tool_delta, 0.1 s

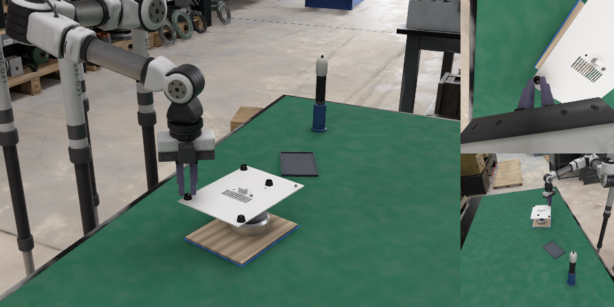R -93 549 1073, -1 100 1, 99 1 11, 13. Base. Camera 670, 0 40 92, 100 1 0

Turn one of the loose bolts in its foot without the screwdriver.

R500500500500500488497
